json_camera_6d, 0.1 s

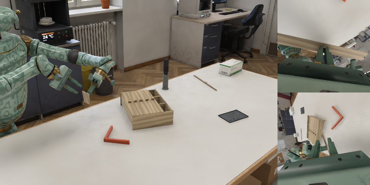R -297 -19 1411, 69 51 52, -46 86 -24, 26. L -272 17 1557, -46 86 -24, 15 -19 -97, 7. Base. Camera 834, 0 -91 -41
{"right": {"position": [-0.297, -0.019, 1.411], "rotation": [0.563, 0.075, -0.823, -0.459, 0.856, -0.236], "gripper": 0.026}, "left": {"position": [-0.272, 0.017, 1.557], "rotation": [0.876, 0.481, 0.039, 0.149, -0.193, -0.970], "gripper": 0.007}, "base": [0.000, 0.000, 0.000]}

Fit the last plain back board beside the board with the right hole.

{"right": {"position": [-0.309, -0.024, 1.403], "rotation": [0.567, 0.074, -0.820, -0.470, 0.847, -0.249], "gripper": 0.026}, "left": {"position": [-0.269, 0.012, 1.563], "rotation": [0.888, 0.460, -0.010, 0.097, -0.207, -0.974], "gripper": 0.000}, "base": [0.000, 0.000, 0.000]}
